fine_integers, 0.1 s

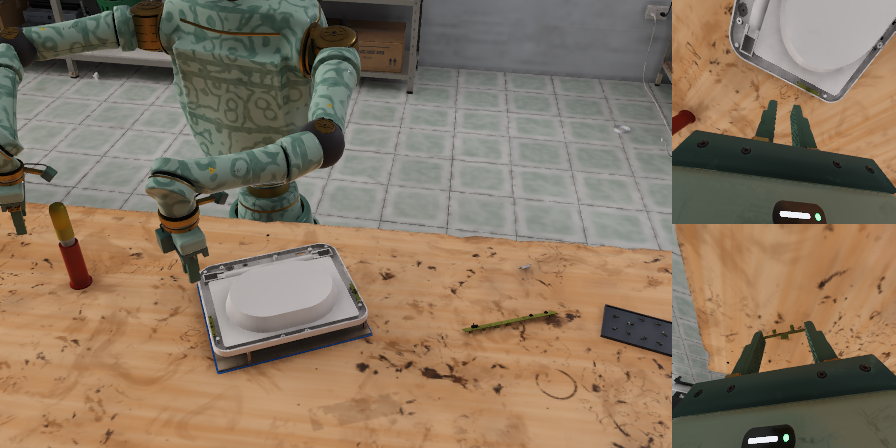R 523 -358 79, -1 -12 -99, 73 68 -10, 56. L 603 157 158, -6 -3 -100, 60 80 -6, 20. Base. Camera 1327 737 937, -74 -30 -60, -37 93 0
52308,-35758,7915,12281,28454,-1865,5575,60261,15736,15796,-9765,-29336,682,2022,0,0,0

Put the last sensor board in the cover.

50111,-32225,10635,10318,28575,-3209,5163,58618,12576,19132,-7723,-29550,1050,2022,-1,0,-1
